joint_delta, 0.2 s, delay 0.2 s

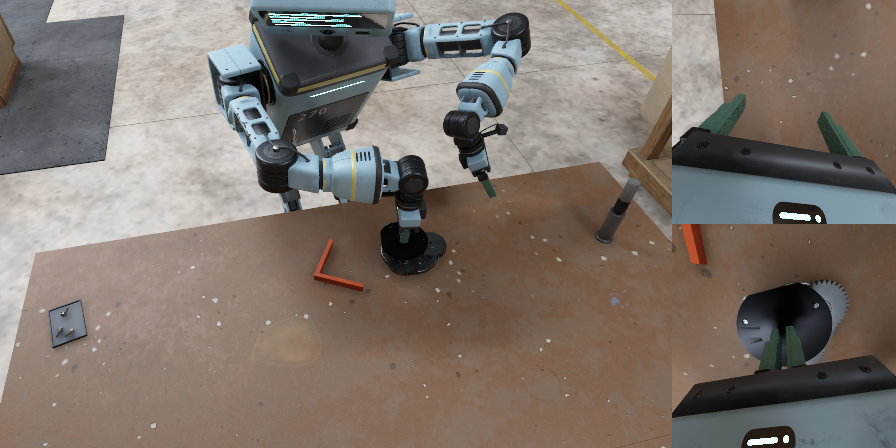R joints 121 10 -92 74 -90 87 1, 568 -16 88, 0 0 -100, -90 44 0, 8. L joints 145 42 -123 116 -105 86 -49, 520 294 115, 27 43 -86, 85 -53 1, 101. Torso joints 344. Base. Camera 1276 -578 1078, -61 31 -73, 47 88 -1

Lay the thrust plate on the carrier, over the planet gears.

R478450492458485481467492 L500501500500500499499500
